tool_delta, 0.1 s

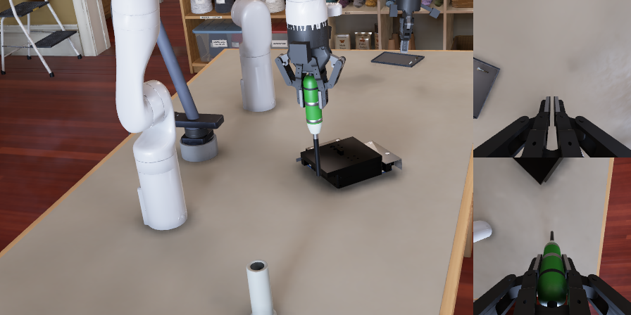R 84 526 1296, 0 100 0, 90 0 -43, 31. L 432 742 2157, -15 96 -23, -7 -25 -97, 5. Camera 851, -5 44 90, 99 12 0

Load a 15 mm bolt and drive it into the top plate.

R500500499500500500470 L513463494499499472502
